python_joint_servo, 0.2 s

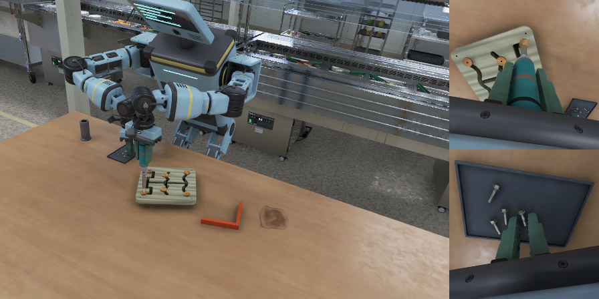R joints 113 32 -106 120 -104 76 159, 391 -108 16, 0 0 -100, -93 -36 0, 13. L joints 124 20 -88 64 92 -95 44, 632 143 192, 1 0 -100, -1 -100 0, 30. Torso joints 373. Base. Camera 1470 762 838, -81 -32 -50, -42 90 11
right.servo_j([1.976, 0.561, -1.847, 2.096, -1.822, 1.330, 2.777])
right.gripper.move(0.013)
left.servo_j([2.165, 0.346, -1.536, 1.125, 1.604, -1.654, 0.774])
left.gripper.move(0.030)
torso.move(0.373)
base.move(0.000, 0.000, 0.000)

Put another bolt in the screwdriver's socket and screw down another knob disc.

right.servo_j([1.977, 0.561, -1.847, 2.097, -1.822, 1.331, 2.778])
left.servo_j([2.168, 0.346, -1.532, 1.125, 1.605, -1.659, 0.774])
left.gripper.move(0.001)
